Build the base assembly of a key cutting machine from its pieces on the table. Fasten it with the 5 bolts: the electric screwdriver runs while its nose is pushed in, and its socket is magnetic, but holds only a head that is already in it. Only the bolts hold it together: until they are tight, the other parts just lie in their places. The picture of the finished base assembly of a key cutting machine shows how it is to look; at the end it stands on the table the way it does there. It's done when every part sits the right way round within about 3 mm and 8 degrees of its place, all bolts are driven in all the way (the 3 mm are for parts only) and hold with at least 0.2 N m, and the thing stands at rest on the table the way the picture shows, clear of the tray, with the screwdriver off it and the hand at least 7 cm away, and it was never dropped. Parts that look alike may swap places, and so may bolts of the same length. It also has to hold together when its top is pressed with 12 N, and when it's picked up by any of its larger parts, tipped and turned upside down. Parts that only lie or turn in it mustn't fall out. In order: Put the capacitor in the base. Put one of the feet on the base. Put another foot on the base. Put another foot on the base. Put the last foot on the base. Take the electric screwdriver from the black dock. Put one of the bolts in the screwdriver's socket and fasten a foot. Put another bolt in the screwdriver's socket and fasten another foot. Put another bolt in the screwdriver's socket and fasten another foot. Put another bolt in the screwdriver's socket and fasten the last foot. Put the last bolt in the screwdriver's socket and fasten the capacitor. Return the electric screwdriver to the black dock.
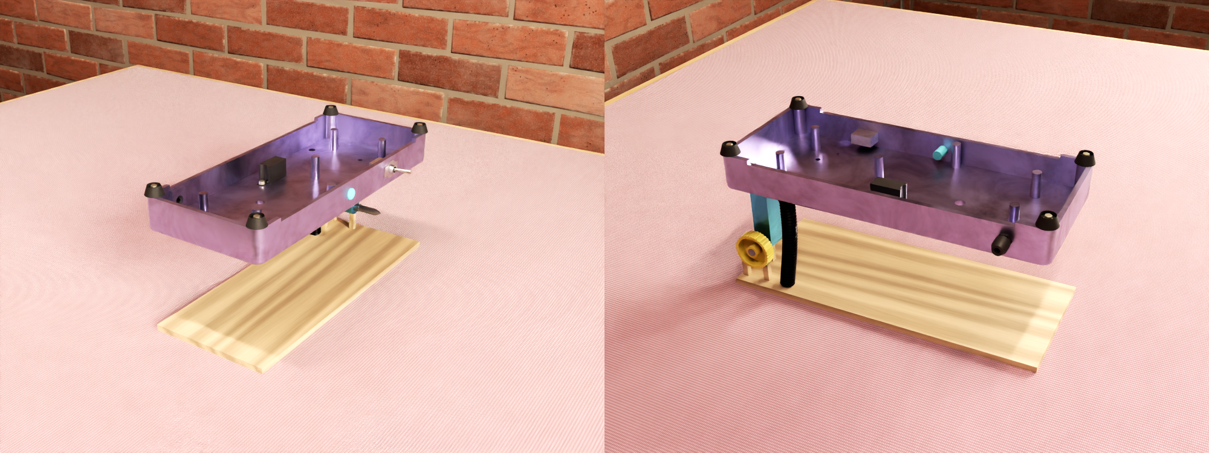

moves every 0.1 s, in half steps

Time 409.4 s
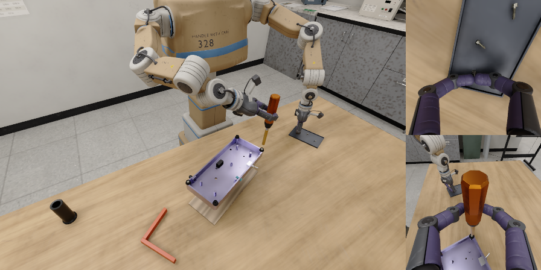C543 R556597386583548528533499406022t500481645i500519646e457565403 L624677451506600495461498408000t500509628i500494627e618571494

hold
Lt500497499i500503499
hold
Lt500501501i500499502
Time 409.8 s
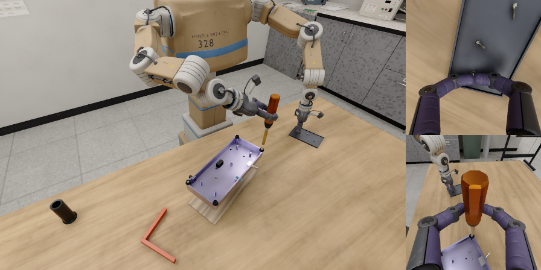C543 R556597386583548528533499406022t500481645i500519646e457565403 L624677451506600495461498408000t500508628i500495627e618571494

Lt500502502i500497503
Lt500503502i500495503
Li500495503
Li500495503
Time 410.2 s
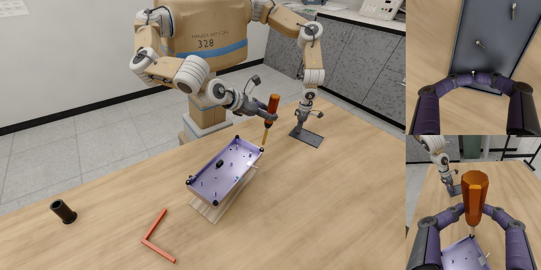C543 R556597386583548528533499406022t500481645i500519646e457565403 L624677451506600495461498408002t500510630i500492629e618571494

hold
Li500499501
Lt500498500i500502500
Lt500495500i500505500
